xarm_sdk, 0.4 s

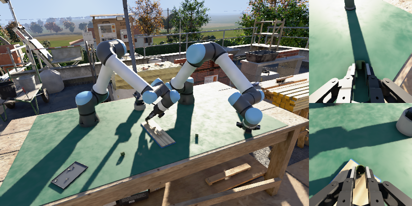R 271 -8 50, -51 -49 -70, -69 73 -1, 19. L 633 530 28, -50 50 -71, 70 71 1, 20. Camera 1313 -317 676, -85 29 -43, 35 94 -5
right.set_servo_cartesian([270.6, -8.4, 50.2, -179.0, -45.2, -137.3])
right.set_gripper_position(192)
left.set_servo_cartesian([633.0, 530.3, 28.3, 179.0, -45.0, 136.0])
left.set_gripper_position(194)

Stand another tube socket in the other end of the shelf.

right.set_servo_cartesian([270.5, -8.5, 48.2, -178.8, -45.0, -137.4])
right.set_gripper_position(0)
left.set_servo_cartesian([632.9, 530.3, 32.2, 179.1, -45.0, 135.9])
left.set_gripper_position(0)
